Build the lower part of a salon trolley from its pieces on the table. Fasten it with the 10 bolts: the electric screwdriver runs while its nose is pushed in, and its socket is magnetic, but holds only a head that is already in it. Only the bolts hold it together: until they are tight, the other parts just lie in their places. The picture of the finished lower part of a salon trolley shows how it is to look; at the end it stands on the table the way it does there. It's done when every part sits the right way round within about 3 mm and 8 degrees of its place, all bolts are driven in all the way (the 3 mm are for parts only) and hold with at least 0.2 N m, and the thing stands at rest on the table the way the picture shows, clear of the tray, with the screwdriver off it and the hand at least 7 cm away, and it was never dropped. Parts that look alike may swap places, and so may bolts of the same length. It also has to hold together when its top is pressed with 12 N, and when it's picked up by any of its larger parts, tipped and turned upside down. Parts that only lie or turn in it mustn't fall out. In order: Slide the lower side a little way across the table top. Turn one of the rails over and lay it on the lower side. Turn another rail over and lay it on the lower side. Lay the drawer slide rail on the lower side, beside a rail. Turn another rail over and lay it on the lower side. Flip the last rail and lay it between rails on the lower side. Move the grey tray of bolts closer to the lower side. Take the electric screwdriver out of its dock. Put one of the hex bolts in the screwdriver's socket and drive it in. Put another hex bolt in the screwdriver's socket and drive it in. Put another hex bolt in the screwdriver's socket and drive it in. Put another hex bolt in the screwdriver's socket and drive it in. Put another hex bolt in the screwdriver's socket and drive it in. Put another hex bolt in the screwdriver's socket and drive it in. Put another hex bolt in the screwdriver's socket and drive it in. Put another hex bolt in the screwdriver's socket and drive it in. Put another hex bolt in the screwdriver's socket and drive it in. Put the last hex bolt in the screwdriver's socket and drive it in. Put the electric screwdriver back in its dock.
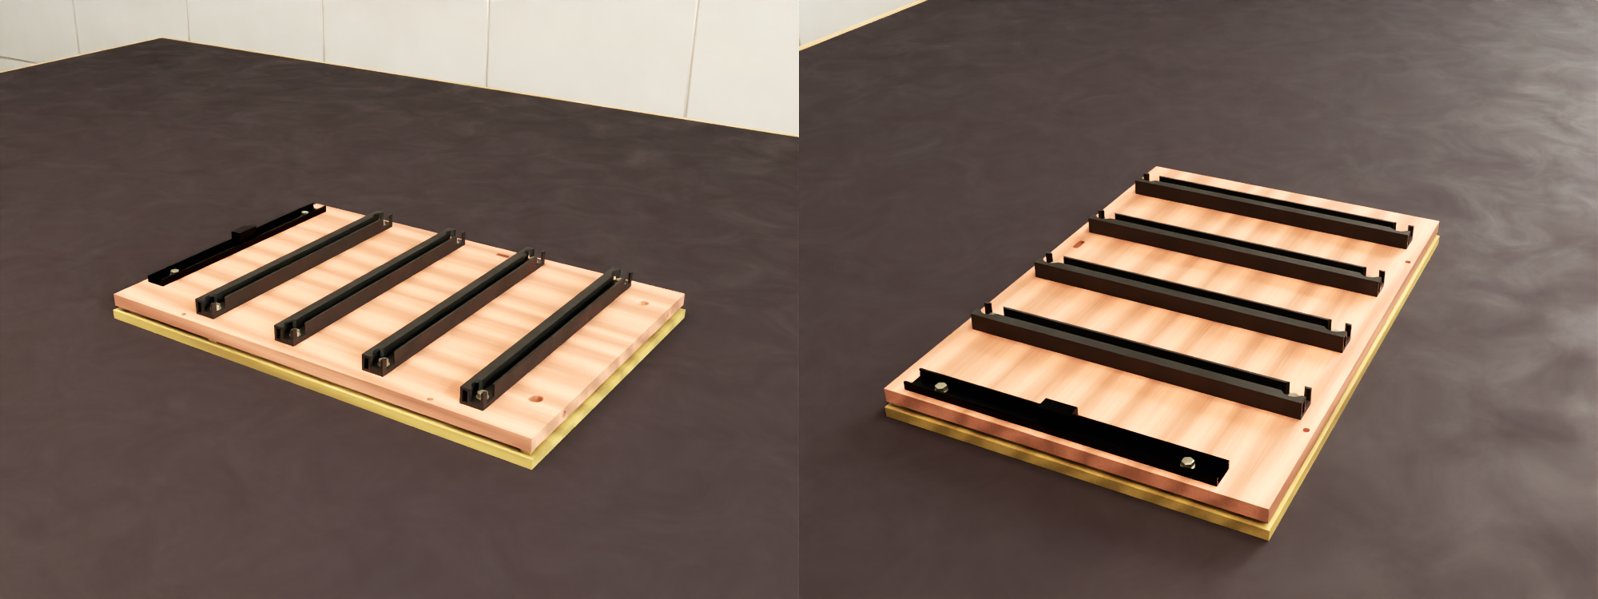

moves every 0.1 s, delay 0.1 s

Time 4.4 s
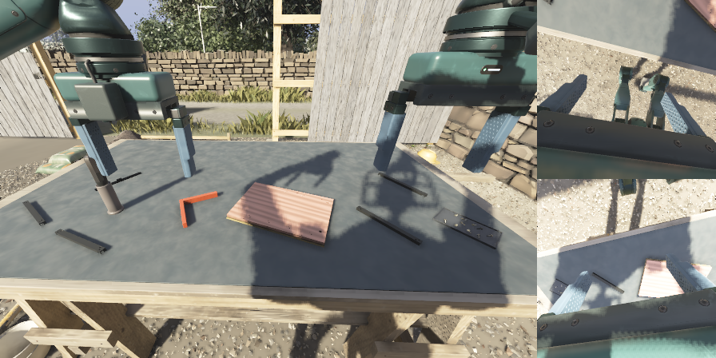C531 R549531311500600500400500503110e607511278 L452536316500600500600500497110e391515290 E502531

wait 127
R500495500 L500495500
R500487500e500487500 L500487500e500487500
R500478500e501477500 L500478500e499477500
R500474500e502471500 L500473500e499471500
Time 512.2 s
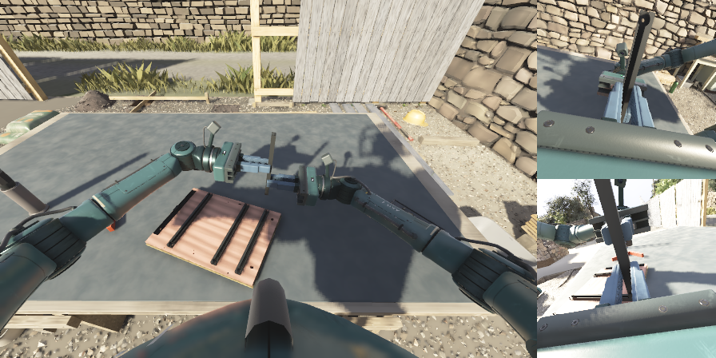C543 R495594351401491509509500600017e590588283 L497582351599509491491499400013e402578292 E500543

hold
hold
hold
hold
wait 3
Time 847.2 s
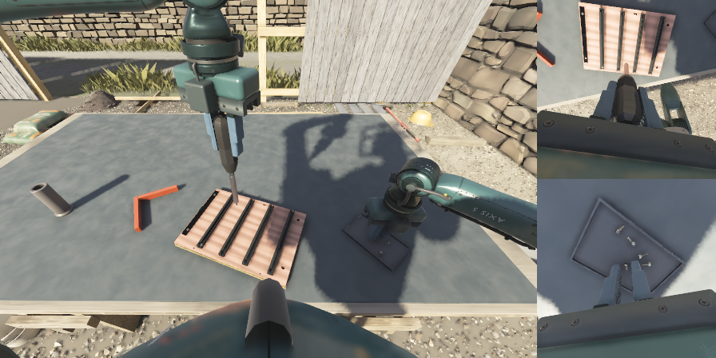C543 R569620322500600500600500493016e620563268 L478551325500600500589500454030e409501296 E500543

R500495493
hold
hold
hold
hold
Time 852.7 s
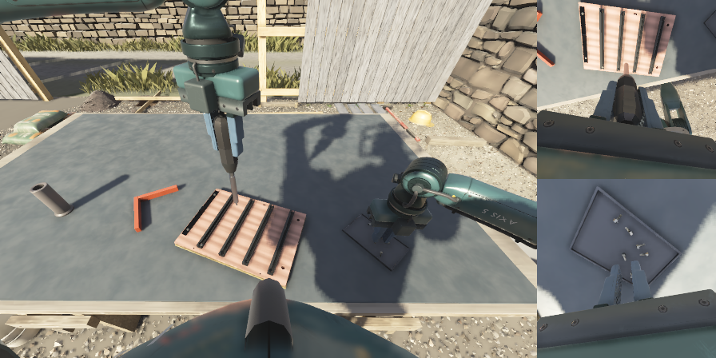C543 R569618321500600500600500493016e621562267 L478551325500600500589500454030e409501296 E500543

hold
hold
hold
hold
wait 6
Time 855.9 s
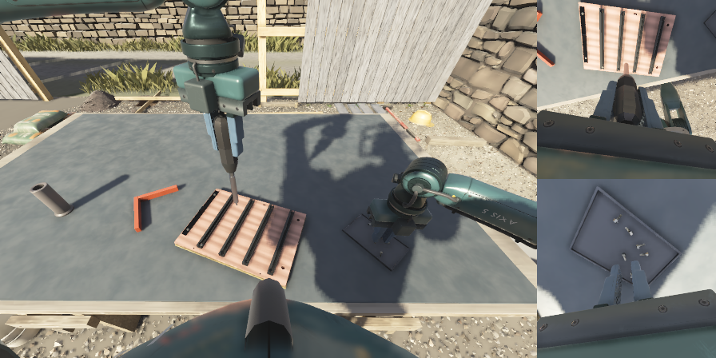C543 R569618321500600500600500493016e621562267 L478551325500600500589500454030e409501296 E500543

hold
hold
hold
hold
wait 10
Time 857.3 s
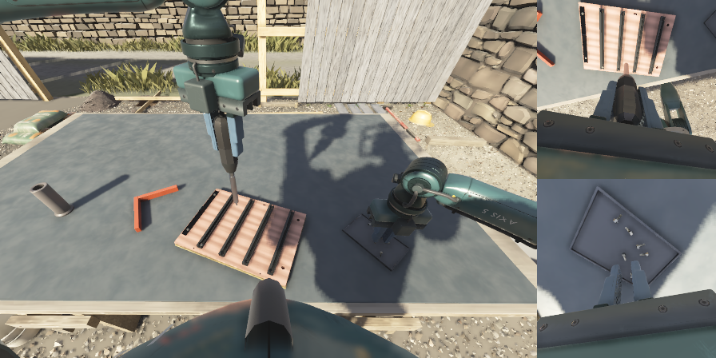C543 R569618321500600500600500493016e621562267 L478551325500600500589500454030e409501296 E500543

hold
hold
hold
hold
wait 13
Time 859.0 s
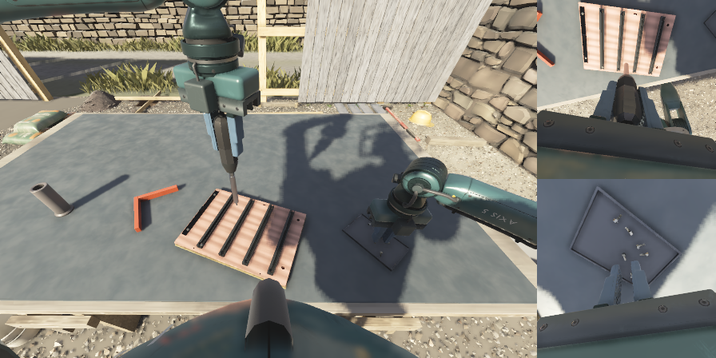C543 R569618321500600500600500493016e621562267 L478551325500600500589500454030e409501296 E500543

hold
hold
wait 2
R500500500500500500493
R499504500
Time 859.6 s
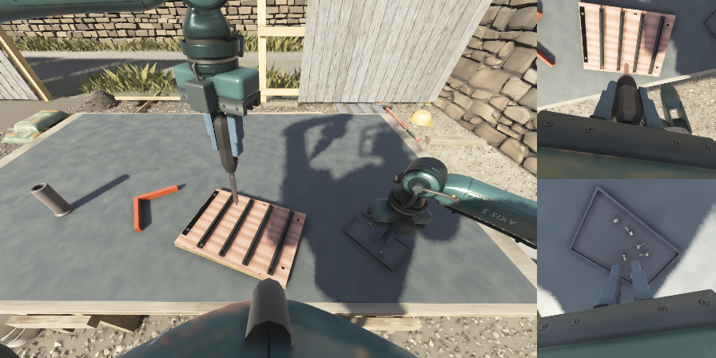C543 R569618321500600500600500493011e621562267 L478551325500600500589500454030e409501296 E500543

R499509499500501500500
R499512499
R500511500500501500500
R500509500
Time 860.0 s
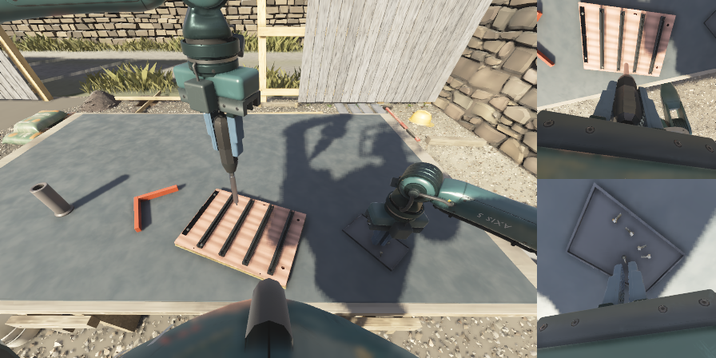C543 R568623321500600499600500492008e620563267 L478551325500600500589500454030e409501296 E500543

R500508500
R500506500
R500504500
R500502500
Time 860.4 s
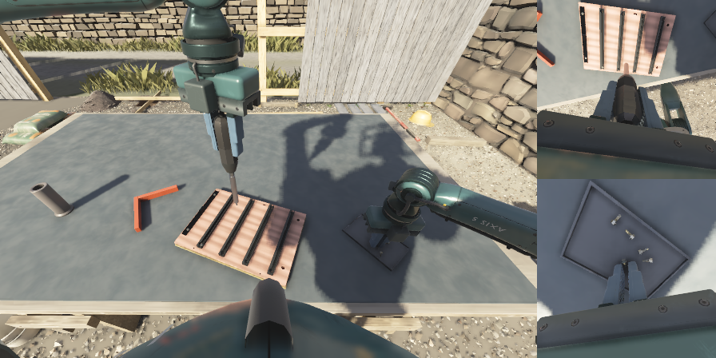C543 R569625321500600499600500491008e620564267 L478551325500600500589500454030e409501296 E500543

hold
R500500500501500500492
hold
R500500500500500500500
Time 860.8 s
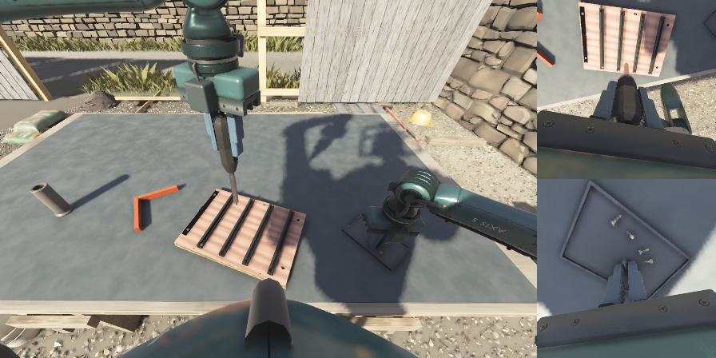C543 R569625321500600500600500491003e620564266 L478551325500600500589500454030e409501296 E500543

hold
hold
hold
hold
hold
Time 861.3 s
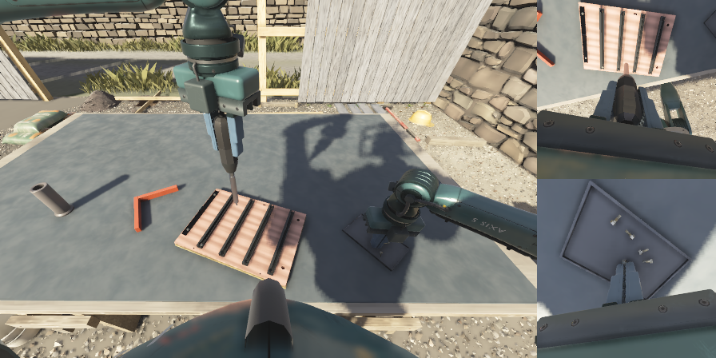C543 R569625321500600500600500491001e620564266 L478551325500600500589500454030e409501296 E500543

hold
hold
hold
hold
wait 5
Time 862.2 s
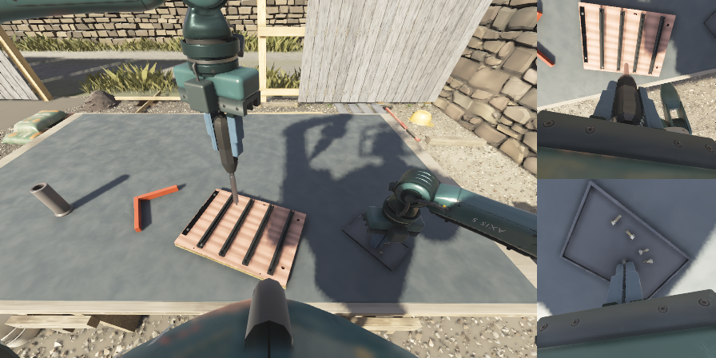C543 R569625321500600500600500491001e620564266 L478551325500600500589500454030e409501296 E500543

hold
hold
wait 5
R500497500 L501499500
R500493500 L502499500
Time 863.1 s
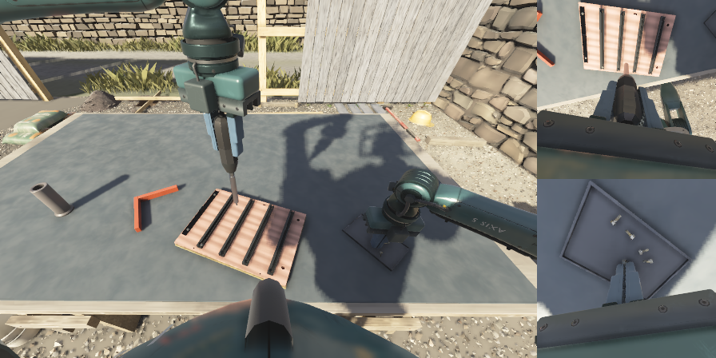C543 R569625321500600500600500491001e620564266 L478551325500600500589500454030e409501296 E500543

R497487500501498501500 L504500500
R493483501503496503500 L505500500
R485482502506492506500 L507500500
R476483504510487510500 L509499500
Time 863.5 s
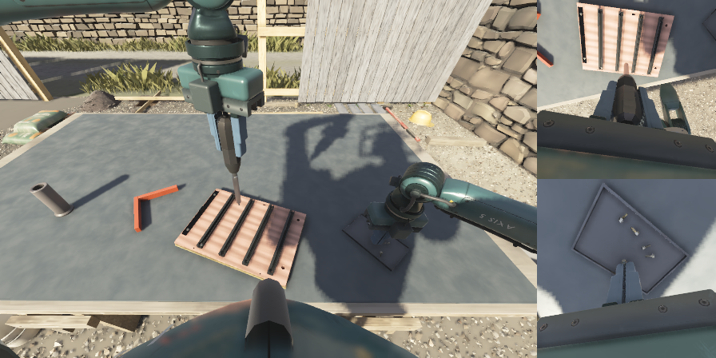C543 R565619321496600504600504497001e621562266 L481551325500600500589500454030e411500297 E500543

R468487505513482514500 L510499500
R463490506515478516500 L509499500
R460491505516477517500 L509500499
R459490505516477518500 L509500500
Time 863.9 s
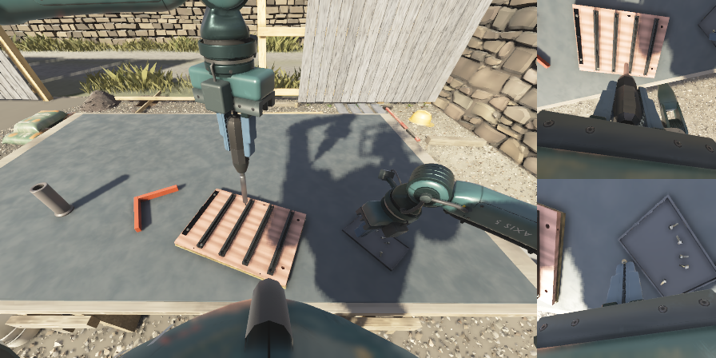C543 R553614323475595518595520525001e622562263 L484551325500600500589500454030e413500298 E500543

R459489504516477518500 L509500500
R460490504516477518500 L509500500
R459490503517477518500 L509499499
R460489502517478518500e496509503 L509499500
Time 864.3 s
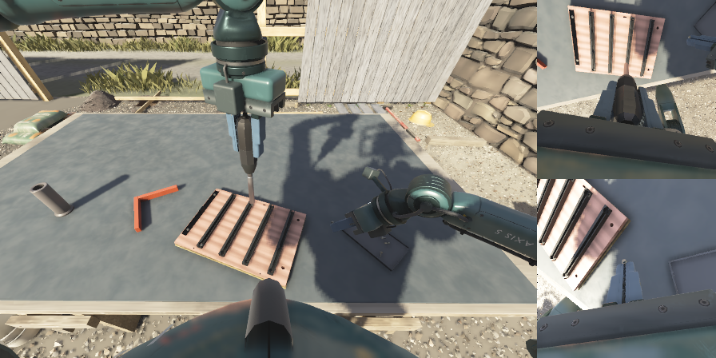C543 R534610325442577525570533563001e622565261 L488552325500600500589500454030e417500299 E500543

R460489501516477518500 L509499500
R460488501516477518500 L508499500e507496500
R461489501516477517500 L508499499
R462489500517477517500 L509500499
